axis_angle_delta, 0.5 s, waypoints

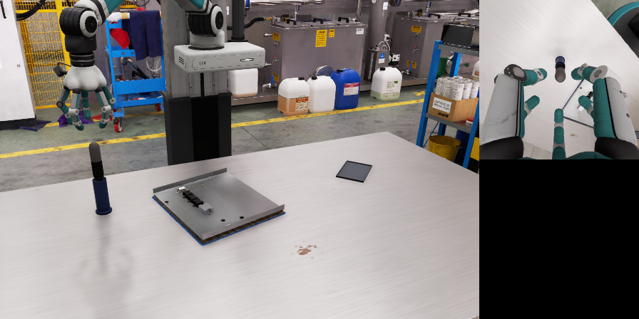R 546 -494 288, -3 -3 -100, 27 96 -4, 74, tips 0 -45 147, 43 -14 147, 26 36 147, -27 36 147, -43 -14 147. Base. Camera 1704 -528 650, -85 35 -40, 38 93 0

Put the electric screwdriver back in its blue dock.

position: -0.1 0.1 0.1; rotation: 0.66 0.75 0.08 0.2; gripper: 7.4; thumb: 0.0 0.0 0.0; index: 0.0 0.0 0.0; middle: 0.0 0.0 0.0; ring: 0.1 0.0 0.0; little: 0.1 0.0 0.0
base: 0.0 0.0 0.0
